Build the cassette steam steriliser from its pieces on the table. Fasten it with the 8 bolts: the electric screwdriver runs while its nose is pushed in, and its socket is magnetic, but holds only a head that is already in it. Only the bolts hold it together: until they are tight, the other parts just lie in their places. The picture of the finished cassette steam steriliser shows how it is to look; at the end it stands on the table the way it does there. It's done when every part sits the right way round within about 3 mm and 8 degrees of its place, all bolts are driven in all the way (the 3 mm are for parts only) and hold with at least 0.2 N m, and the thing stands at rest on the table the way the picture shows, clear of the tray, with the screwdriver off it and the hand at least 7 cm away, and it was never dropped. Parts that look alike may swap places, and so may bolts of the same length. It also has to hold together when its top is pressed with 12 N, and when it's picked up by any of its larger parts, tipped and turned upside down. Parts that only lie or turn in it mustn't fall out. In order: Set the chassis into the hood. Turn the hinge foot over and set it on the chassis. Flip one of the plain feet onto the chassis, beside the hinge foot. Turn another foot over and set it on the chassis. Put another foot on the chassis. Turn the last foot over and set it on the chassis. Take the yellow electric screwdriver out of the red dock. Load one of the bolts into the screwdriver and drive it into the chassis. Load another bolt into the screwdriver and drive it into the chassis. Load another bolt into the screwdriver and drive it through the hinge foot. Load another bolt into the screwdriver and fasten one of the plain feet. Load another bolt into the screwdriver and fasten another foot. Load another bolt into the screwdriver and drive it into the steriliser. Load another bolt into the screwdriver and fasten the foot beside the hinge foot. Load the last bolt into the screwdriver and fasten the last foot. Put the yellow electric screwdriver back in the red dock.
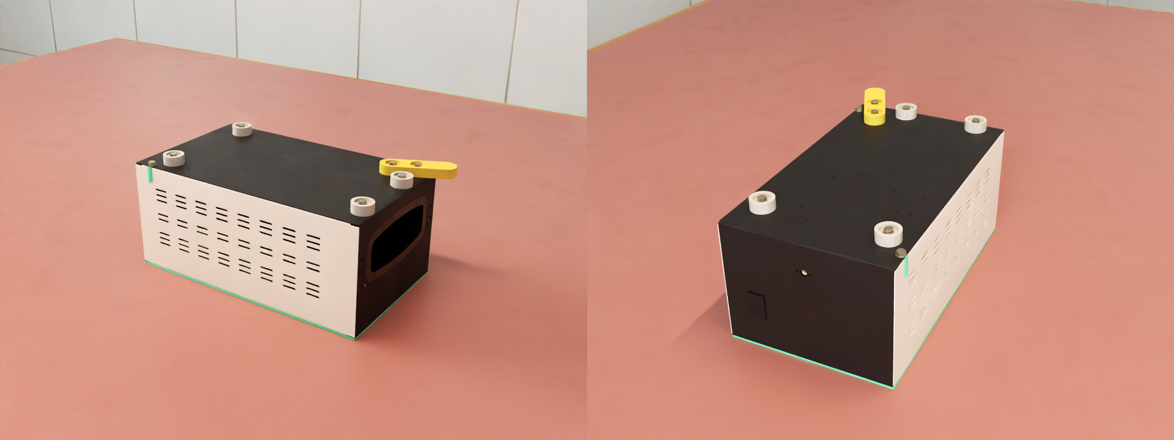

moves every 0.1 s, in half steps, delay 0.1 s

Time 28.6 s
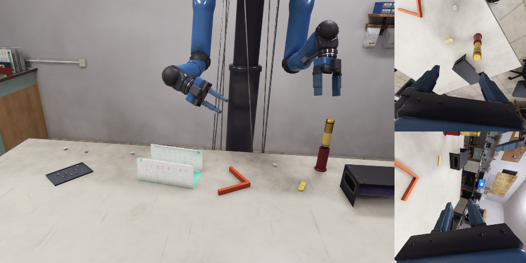C523 R528579494584531455543411517035e503558597 L623572511504593463585516550094e614559601

R589482458519496453500 L522496506498494500500
R578486463519498457500
R562490470516498465500 L502500500
R543492479512498477500
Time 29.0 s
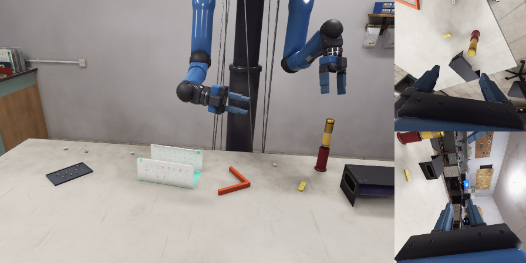C523 R547576485591507460509401504035e504557587 L627571512506592461583517553094e613559603

R525494488507500487500
hold
R502498500500500498500
hold
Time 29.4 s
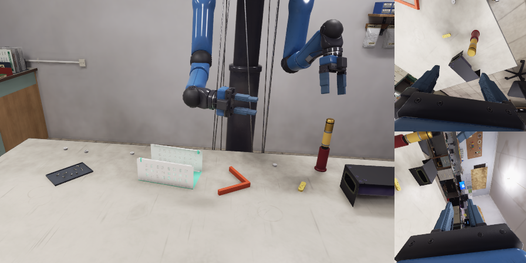C523 R552575483592501460501400500035e505556583 L627571513506592462583517553094e613559603

hold
hold
B500503500
B500510500
B500519500
